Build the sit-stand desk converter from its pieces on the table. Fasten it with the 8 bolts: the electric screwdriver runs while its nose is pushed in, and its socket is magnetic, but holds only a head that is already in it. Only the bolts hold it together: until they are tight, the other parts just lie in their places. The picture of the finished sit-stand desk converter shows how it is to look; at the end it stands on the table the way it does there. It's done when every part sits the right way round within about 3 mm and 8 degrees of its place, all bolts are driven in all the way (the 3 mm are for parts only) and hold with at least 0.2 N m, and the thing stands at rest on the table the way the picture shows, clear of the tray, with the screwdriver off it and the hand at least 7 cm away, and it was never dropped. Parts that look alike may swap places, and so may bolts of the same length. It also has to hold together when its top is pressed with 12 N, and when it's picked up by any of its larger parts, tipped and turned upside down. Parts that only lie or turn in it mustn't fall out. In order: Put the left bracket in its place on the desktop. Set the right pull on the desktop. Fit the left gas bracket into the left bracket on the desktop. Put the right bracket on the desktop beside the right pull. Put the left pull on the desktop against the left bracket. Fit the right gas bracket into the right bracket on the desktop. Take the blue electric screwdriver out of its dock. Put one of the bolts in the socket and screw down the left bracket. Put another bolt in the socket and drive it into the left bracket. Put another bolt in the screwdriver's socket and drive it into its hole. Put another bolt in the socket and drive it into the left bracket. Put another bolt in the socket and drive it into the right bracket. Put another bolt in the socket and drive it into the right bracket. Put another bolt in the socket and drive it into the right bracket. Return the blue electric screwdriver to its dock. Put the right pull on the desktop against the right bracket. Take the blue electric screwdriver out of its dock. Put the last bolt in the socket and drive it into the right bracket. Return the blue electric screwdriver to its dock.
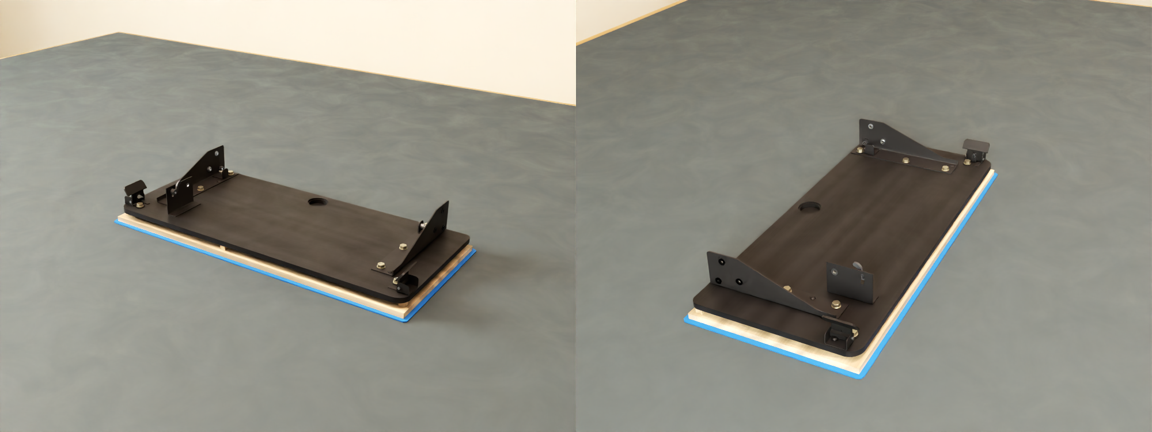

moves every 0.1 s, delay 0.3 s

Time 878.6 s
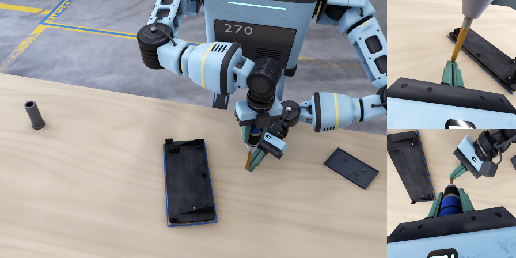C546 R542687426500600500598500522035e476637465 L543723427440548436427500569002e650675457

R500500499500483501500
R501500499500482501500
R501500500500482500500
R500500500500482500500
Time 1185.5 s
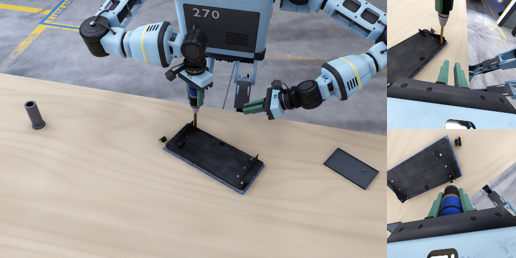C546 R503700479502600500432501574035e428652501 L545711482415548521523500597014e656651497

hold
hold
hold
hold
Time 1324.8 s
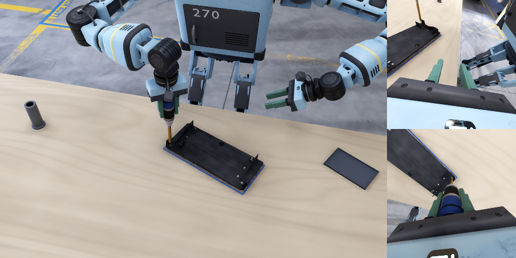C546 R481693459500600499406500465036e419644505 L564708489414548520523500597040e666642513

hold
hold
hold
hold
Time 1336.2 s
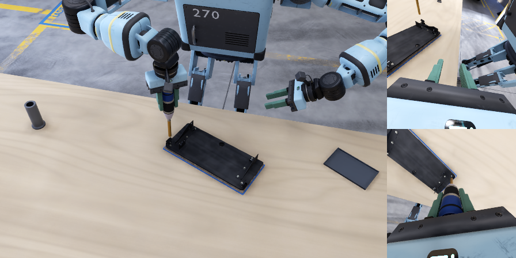C546 R481688460500600499406500465036e418634504 L564708489414548520523500597040e666642513

hold
hold
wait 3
R500496500
R500493500
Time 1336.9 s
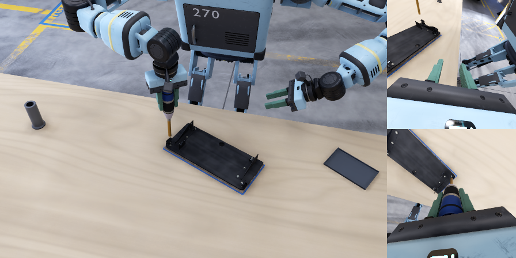C546 R481687460500600499406500465036e418632504 L564708489414548520523500597040e666642513

R500486500
R500480499
R499476499
R499476501
R500480500
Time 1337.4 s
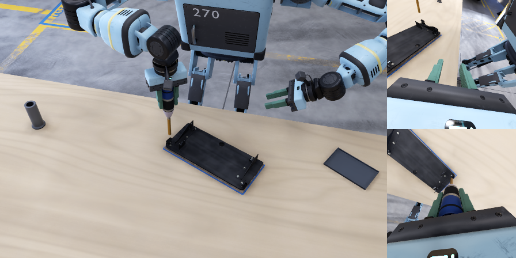C546 R481683459500600499406500465036e418630504 L564708489414548520523500597040e666642513

R501487500
R501493499
hold
hold
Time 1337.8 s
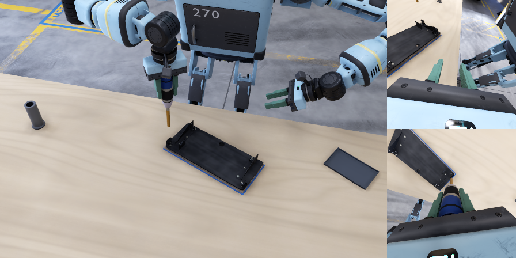C546 R481675459500600499406500465036e418626504 L564708489414548520523500597040e666642513

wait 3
R500498500
R499493500e500492500
R499485498
R498476496501500501500e504478500
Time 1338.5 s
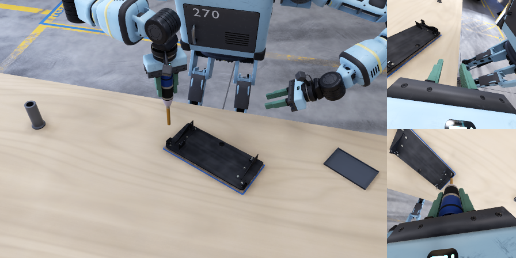C546 R481673459500600499406500465036e419625504 L564708489414548520523500597040e666642513

R498466495e506468501
R498459496500500501500e507464503
R498453498500500501500e508462506
R499448499e510458508
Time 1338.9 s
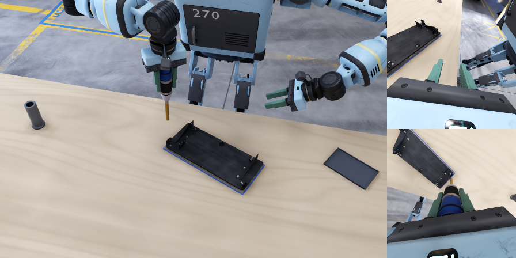C546 R481664458499600500406499465036e420616504 L564708489414548520523500597040e667642513

R501448500e511459510
R502454503500500499500e510465511 Le501503499
R503453504e509466513
R502466506500500499500e508478510
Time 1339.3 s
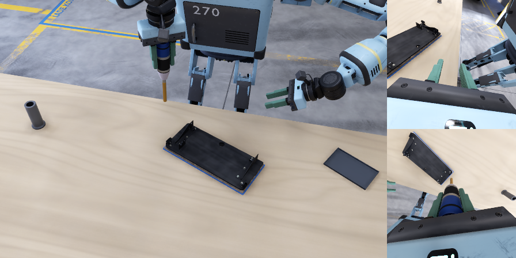C546 R480645457498600500406498465036e423603507 L564708489414548520523500597040e666641513

R503463505
R501481503e504486507
R500495500
hold
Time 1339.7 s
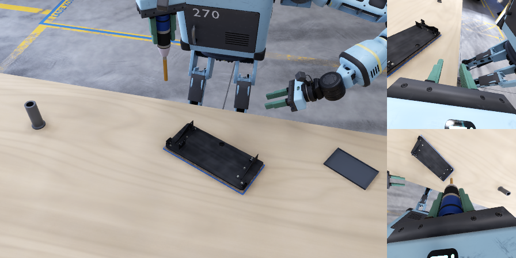C546 R481626459500600499406500465036e427589511 L564708489414548520523500597040e666642513

hold
hold
hold
hold
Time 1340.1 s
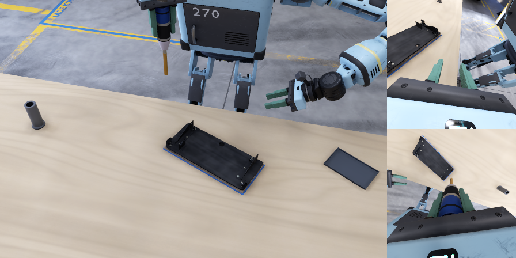C546 R481624459500600499406500465036e428586513 L564708489414548520523500597040e666642513

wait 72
R499499501
R495501502499502500500
R489503503499504500500
R481506504500506500500
R474510506501508500500
R465513507500511500500
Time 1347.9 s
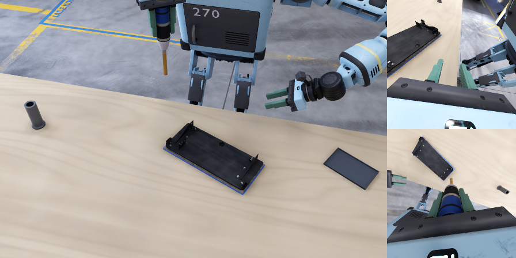C546 R481624460500600498406500466036e427586513 L564708489414548520523500597040e666642513

R459515509500513500500e470509522
R455517511500513500500
R454517511500513500500
R455516510500514500500e473512525
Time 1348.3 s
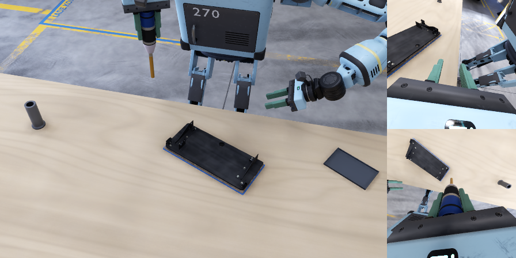C546 R469629462500600498402500478036e418589518 L564708489414548520523500597040e666642513

R456518510501514500500
R457518510500514500500
R456518510500514500500
R454516511500514500500e481513526
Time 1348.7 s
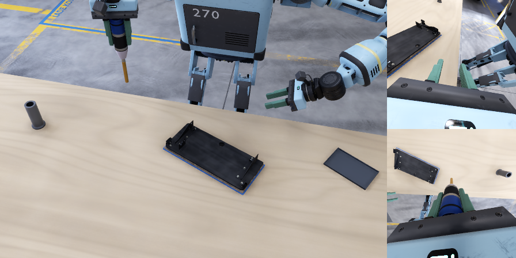C546 R449637467500600498400500499036e404595529 L564708489414548520523500597040e667642514

R452515512500515500500
R453515512500515501500
R454518512500514501500
R455517512500514500500
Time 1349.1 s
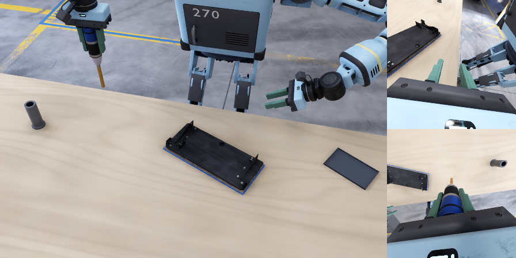C546 R429645471500600498402500521036e395602540 L564708489414548520523500597040e666642513

R455518512500514500500
R455517511500514500500e493511520
R455515510500514500500
R455515509500514500500
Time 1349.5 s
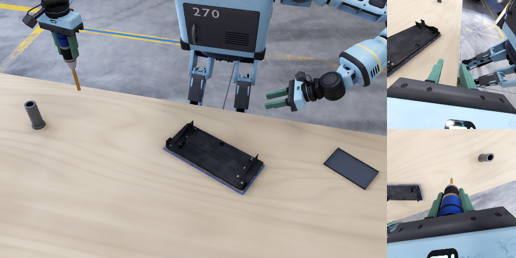C546 R406654478499600498410500544036e387611554 L564708489414548520523500597040e666642513

R455516509500514501500
R455518511500514501500
R456518511500513501500
R460517509499512500500e499505505
